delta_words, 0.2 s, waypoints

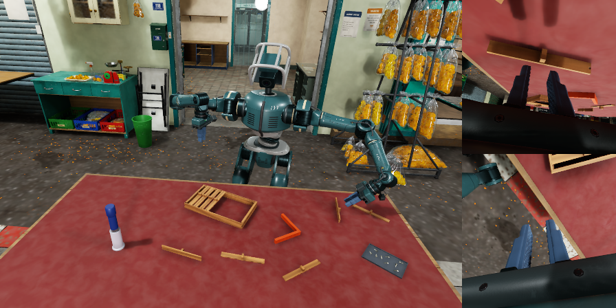R -132 590 1284, 0 100 0, -45 0 -89, 20. L 594 806 1064, -65 74 15, -22 0 -98, 24. Base. Camera 1625, 1 47 88, 100 -3 0

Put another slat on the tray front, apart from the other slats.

L left 10 down 15 near 1 tipaway 0 B500500500
